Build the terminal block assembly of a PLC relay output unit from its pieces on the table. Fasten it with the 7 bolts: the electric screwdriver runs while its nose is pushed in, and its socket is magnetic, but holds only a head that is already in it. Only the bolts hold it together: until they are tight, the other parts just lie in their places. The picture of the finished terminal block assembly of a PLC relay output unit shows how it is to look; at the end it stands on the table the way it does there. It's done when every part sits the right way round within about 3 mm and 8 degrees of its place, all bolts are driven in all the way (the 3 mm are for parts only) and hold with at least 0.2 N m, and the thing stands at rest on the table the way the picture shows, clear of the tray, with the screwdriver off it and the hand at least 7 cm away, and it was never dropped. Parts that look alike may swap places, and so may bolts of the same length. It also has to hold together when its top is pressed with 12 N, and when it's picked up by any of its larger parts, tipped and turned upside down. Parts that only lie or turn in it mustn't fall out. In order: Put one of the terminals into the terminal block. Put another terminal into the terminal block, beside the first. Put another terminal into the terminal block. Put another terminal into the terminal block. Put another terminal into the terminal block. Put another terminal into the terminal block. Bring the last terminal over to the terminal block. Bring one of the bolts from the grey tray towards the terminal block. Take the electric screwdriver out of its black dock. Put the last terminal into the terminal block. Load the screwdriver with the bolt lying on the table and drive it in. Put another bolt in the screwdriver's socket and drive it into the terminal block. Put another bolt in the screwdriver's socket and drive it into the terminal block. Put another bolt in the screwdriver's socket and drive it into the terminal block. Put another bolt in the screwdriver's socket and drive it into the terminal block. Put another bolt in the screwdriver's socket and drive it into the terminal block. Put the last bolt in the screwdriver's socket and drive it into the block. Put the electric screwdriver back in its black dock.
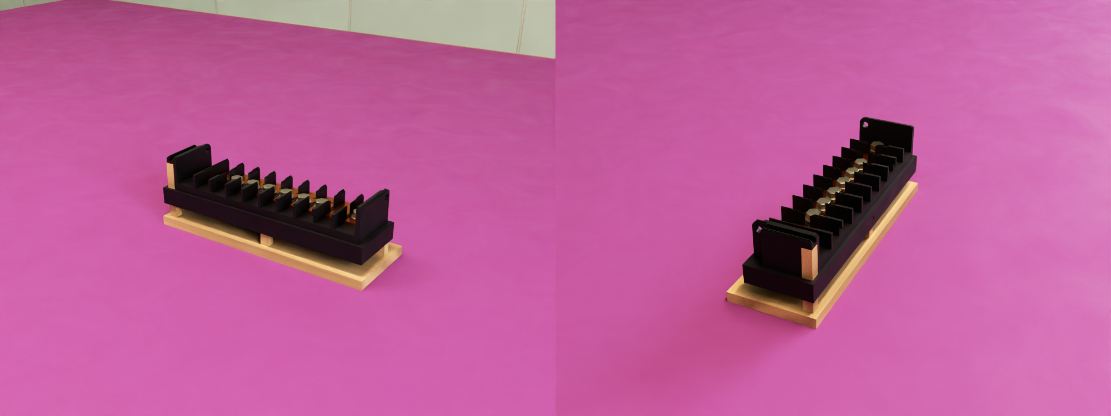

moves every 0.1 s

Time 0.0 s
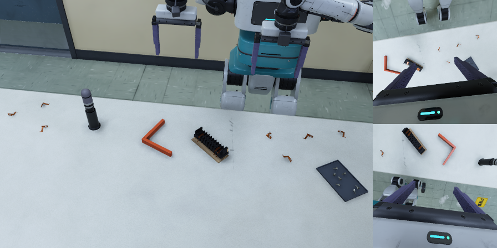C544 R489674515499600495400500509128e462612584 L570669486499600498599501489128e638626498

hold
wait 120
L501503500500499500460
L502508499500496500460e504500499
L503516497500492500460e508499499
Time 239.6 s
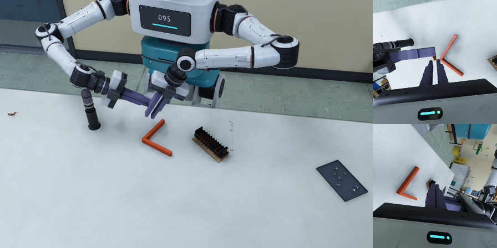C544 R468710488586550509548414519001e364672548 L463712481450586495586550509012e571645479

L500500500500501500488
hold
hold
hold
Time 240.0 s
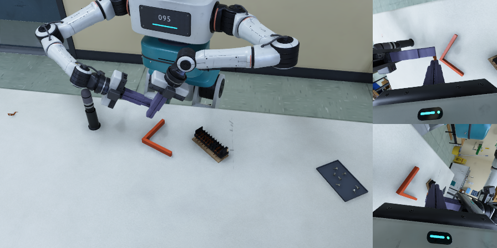C544 R468710488586550509548414519001e364672548 L463712481450586495586551508001e571645479

L500500500
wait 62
R499500500500500501514
R499500500500500501511
R500500500
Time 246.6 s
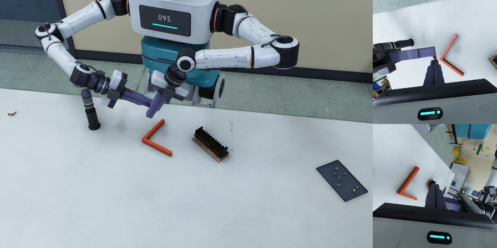C544 R468710488586551509548415519001e364672547 L463712481450586495586551508000e571645479

hold
hold
hold
R499499500
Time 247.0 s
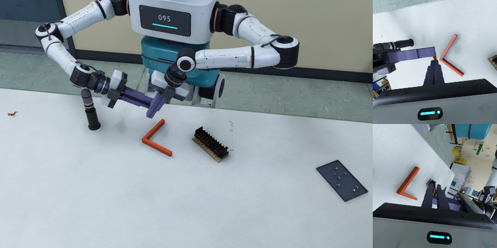C544 R468710488586551509548415519012e364672547 L463712481450586495586550508000e571645479

R496497500
R491493499
R483489499 L501501499
R476485499 L506502498498502498500
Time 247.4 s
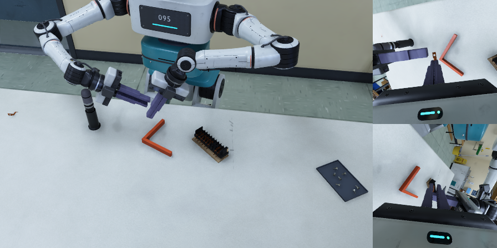C544 R462707487586551509549415519012e362670549 L464712481450587495586550507000e571645479

R470478500499499501500 L514503494497507496500
R466472501497498502505 L523505490495511493500e509496505
R465469502495497504500e491480511 L534508486493516490500
R465467503494496506500 L542510484492520487500
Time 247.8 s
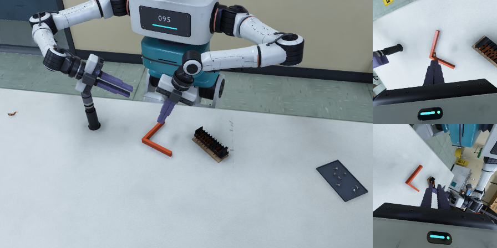C544 R449696488584554508551417524015e358664554 L474714477458591496590541489000e575644481

R466466503492494508500 L547511483493523486500
R464468504491493509497 L549511483494524485500
R461472505491493509500 L549510482494525485500
R457480506491492509500 L547510481495525486500e507498505
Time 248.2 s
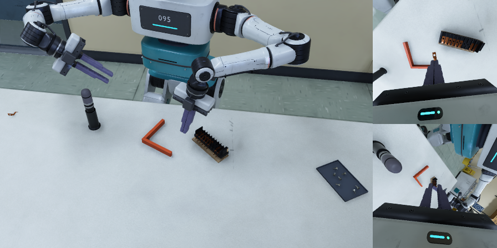C544 R430681489574567507558430542014e356655558 L500719467480598498584517449000e581645484

R453491507492492509507 L545512481497524486500
R450499508492492510500 L539513482498521487500
R448502507492491510500 L530514486499516490500
R448502507492491509500e498492508 L521515491500511494500
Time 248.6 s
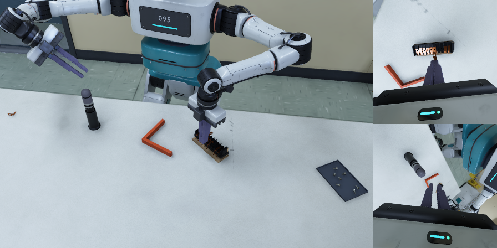C544 R407680492563577507561445558014e354652562 L515725459496600500568503427000e582646485

R448502508493491509500 L511516495500505497500e499503499
R448501508493491510500 L504513498499502498500
R448502508493491510500 L500508500
R447504508494490510500 L500506501
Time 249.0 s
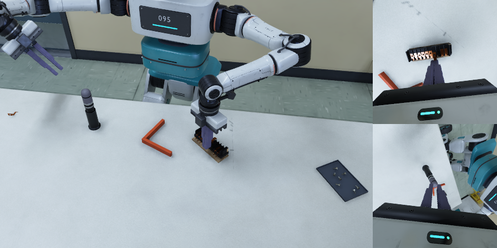C544 R383680496551586505558461571014e353648566 L518730458498600499565501424000e582647485

R445504509494490510500e500489504 L499502500
R445503511494490510500e501482506
R444500511495490510500e502480504
R444498509495489511500e504478499
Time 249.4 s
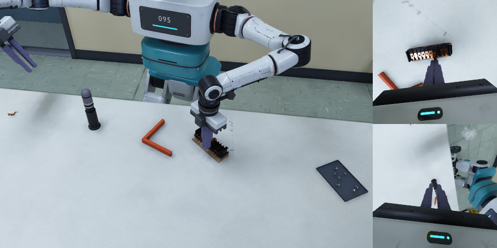C544 R359680501538593505551475583014e354642568 L517730458498600499565501424000e582648485

R445499507495489511500e506479495
R447504506496489511500e507485491
R451509505496489511500
R457517504496489511500 L500500500
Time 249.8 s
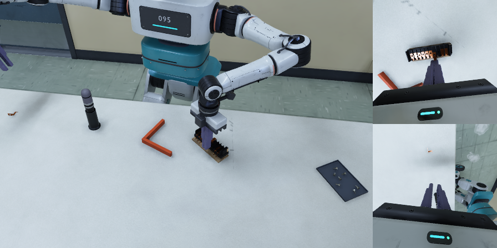C544 R336683504523597503539488591014e356636565 L517730458498600499565501424000e582648485

R462529503497489510500
R467539503498489510500
R473545503498489511500
R476547503498489511500
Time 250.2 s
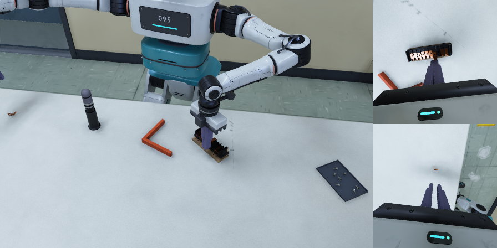C544 R322700505507600503523496597014e354641568 L517730458498600499565501424000e582648485

R477547503498490509500e494513513
R479546503498491508500
R485545503499493506500
R491541503500495504500
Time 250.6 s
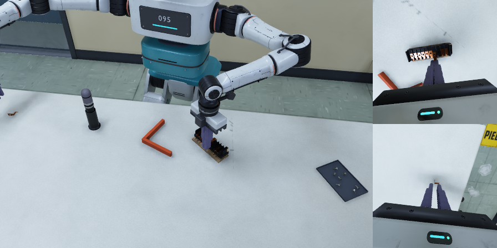C544 R314721507497600502511499599014e352648572 L517730458498600499565501424000e582648485

R495533501499497503500
R497525500
R498516500
R499509499
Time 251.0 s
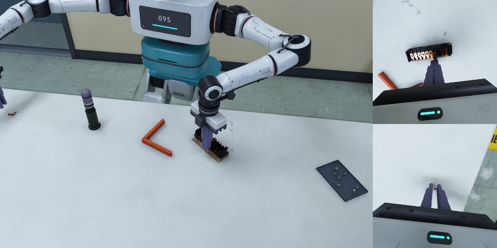C544 R313731507495600501509500600014e351652573 L517730458498600499565501424000e582648485

hold
hold
R500500500
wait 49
R500501500
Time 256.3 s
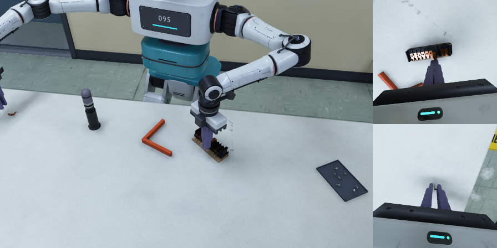C544 R313731507495600500509500600014e351652573 L517730458498600499565501424000e582648485

R499504500 L500501499
R499508500 L500503499499499501500
R502513500500499500500 L500504500
R503515501 L500504500500500500500
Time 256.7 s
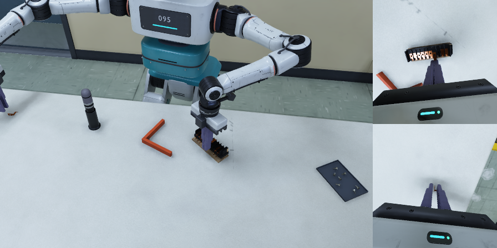C544 R313736507495600500508500600014e351653572 L517731458497600499566501425000e583648485

R502515501500499500500 L500504500
R501515501 L500503501
R501513500
R500510500
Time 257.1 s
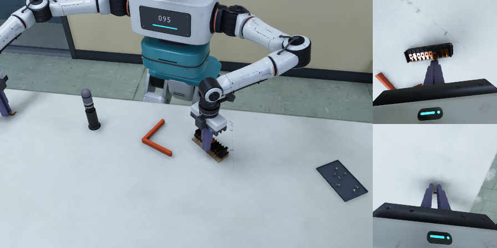C544 R314741507495600501508500600014e351656572 L517732458497600499566501425000e582649485

R500506500 L500500500
R500503500 L500501499
L500502500
L500503501
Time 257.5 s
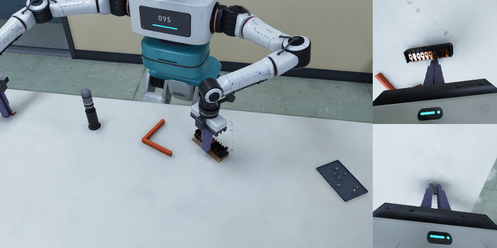C544 R314743507495600500508500600014e351657572 L517733458497600499566501425000e582649485

L500504501
L500506501
L500506501
L500505501
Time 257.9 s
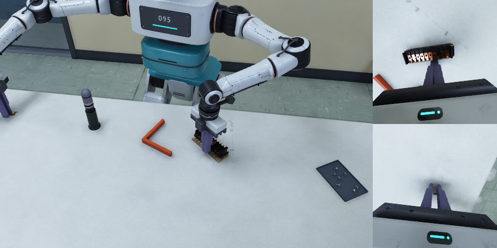C544 R314743507495600500508500600014e351657572 L517735458497600499566501425000e582650484

hold
L500501500
L500501499
hold
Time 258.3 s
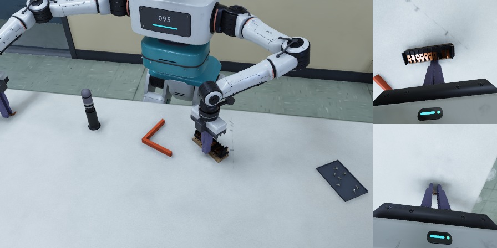C544 R314743507495600500508500600014e351657572 L517736458497600499566501425000e582650484

L501501499
L501502500
L501502501
L501502501
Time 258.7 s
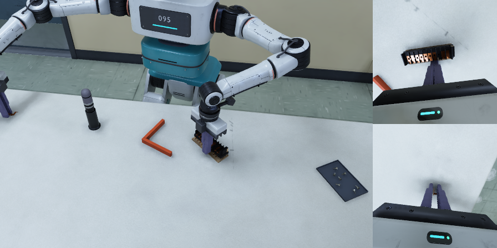C544 R314743507495600500508500600014e351657572 L518737458497600499566501425000e582650484

hold
hold
R501500500500500500486
hold
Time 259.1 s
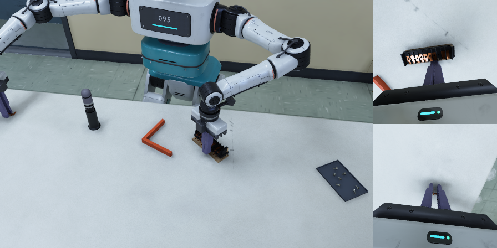C544 R314743507495600500508500600014e351657572 L518737458497600499566501425000e582650484

hold
hold
hold
hold
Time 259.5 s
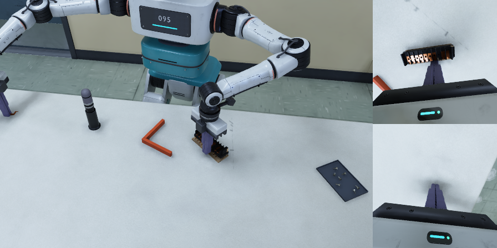C544 R314743507495600500508500600001e351656572 L518737458497600499566501425000e582650484

R500500500
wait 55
L500500500500500500514
L500500500500500500508
hold
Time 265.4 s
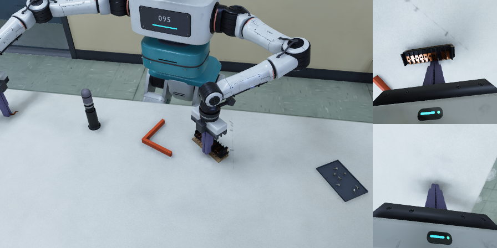C544 R314743507495600500508500600001e351656572 L518737458497600499566501425012e582650485

hold
hold
hold
hold
R500496500 L498498499
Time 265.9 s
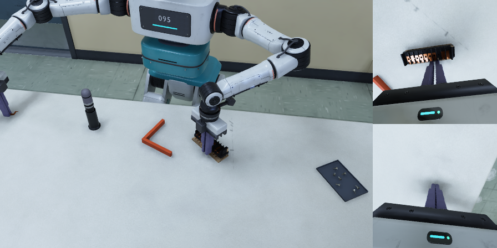C544 R314743507495600501508500600001e351656572 L518737458497600499566501425006e582650485

R500491500 L497496499
R501483500 L496491498500499500500
R502475499 L494486496500497500500
R502467499500499500500 L491481497502493502500
